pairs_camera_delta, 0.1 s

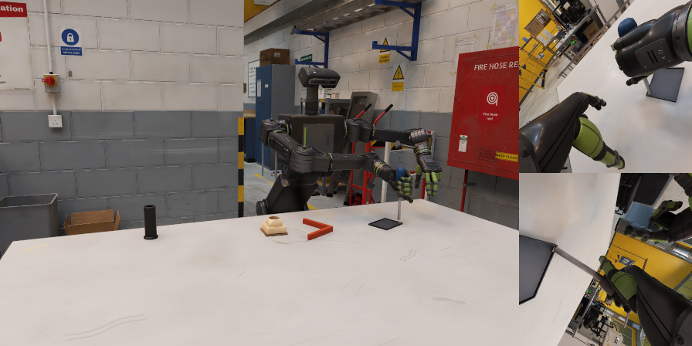R 520 79 1388, -17 52 -84, 99 11 -13, 0, tips 65 96 79, 21 45 87, 5 39 82, -11 36 77, -29 44 74. L 658 65 1521, -1 98 20, -8 -20 98, 96, tips 15 11 123, 23 -104 125, 6 -104 125, -10 -40 66, -21 -40 60. Base. Camera 468, 1 -98 -19

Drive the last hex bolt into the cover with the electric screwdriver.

R: position x=+9 y=-8 z=+0 rotation rx=-3.6 ry=-3.5 rz=+2.7 thumb thumb_x=-1 thumb_y=+0 thumb_z=+1 index index_x=+0 index_y=-1 index_z=-6 middle middle_x=+0 middle_y=+1 middle_z=-6 ring ring_x=+0 ring_y=+0 ring_z=-6 little little_x=+0 little_y=+0 little_z=-2 | L: position x=+0 y=+0 z=+0 grip=-1 thumb thumb_x=+0 thumb_y=+0 thumb_z=+0 index index_x=+1 index_y=+1 index_z=+1 middle middle_x=+0 middle_y=-1 middle_z=-1 little little_x=+0 little_y=+0 little_z=+0 | base forward=+0 left=+0 turn_left=+0.0
